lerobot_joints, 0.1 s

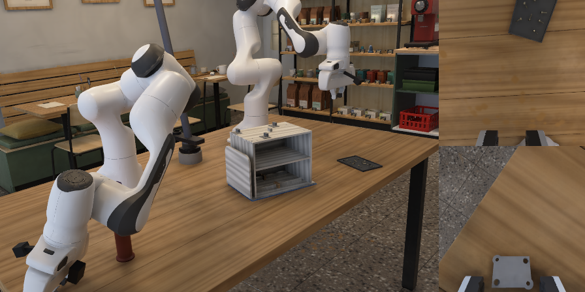R joints 12 66 -57 109 48 46 78, 464 -792 782, -28 -19 -94, -56 83 0, 50. L joints 28 -29 -41 155 -25 51 -177, 431 439 1008, 0 0 -100, -7 -100 0, 24. Camera 1325 -1063 1343, -70 65 -30, 69 72 -6
{"right_j1.pos": 12.3, "right_j2.pos": 65.8, "right_j3.pos": -57.0, "right_j4.pos": 108.8, "right_j5.pos": 48.5, "right_j6.pos": 46.1, "right_j7.pos": 78.2, "right_grip.pos": 62, "left_j1.pos": 27.9, "left_j2.pos": -29.4, "left_j3.pos": -41.3, "left_j4.pos": 155.0, "left_j5.pos": -25.0, "left_j6.pos": 50.6, "left_j7.pos": -177.0, "left_grip.pos": 30}

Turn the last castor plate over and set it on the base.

{"right_j1.pos": 12.4, "right_j2.pos": 65.8, "right_j3.pos": -57.0, "right_j4.pos": 108.9, "right_j5.pos": 48.5, "right_j6.pos": 46.1, "right_j7.pos": 78.2, "right_grip.pos": 12, "left_j1.pos": 27.8, "left_j2.pos": -29.4, "left_j3.pos": -41.3, "left_j4.pos": 155.0, "left_j5.pos": -25.0, "left_j6.pos": 50.6, "left_j7.pos": -177.0, "left_grip.pos": 30}
